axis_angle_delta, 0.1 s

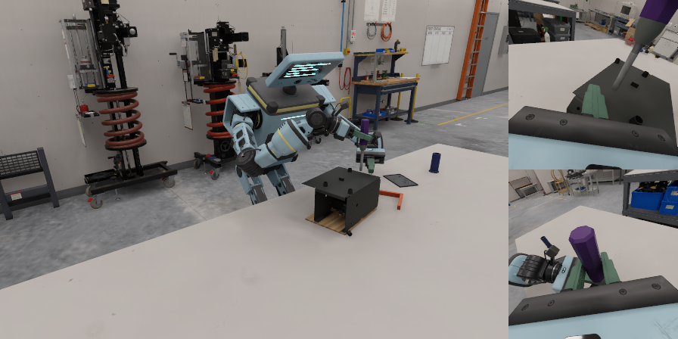R 630 -32 314, 53 76 -38, 82 -57 0, 28. L 641 2 176, 64 -71 -29, -75 -67 0, 0. Base. Camera 1378 -1003 624, -80 50 -35, 54 84 -4

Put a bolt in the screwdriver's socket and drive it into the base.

right position: 0.1 0.0 0.0; rotation: 0.27 0.69 -0.68 0.1; gripper: 0.0
left position: 0.1 0.3 -0.8; rotation: 0.66 0.72 0.23 1.6
base: 0.0 0.0 0.0
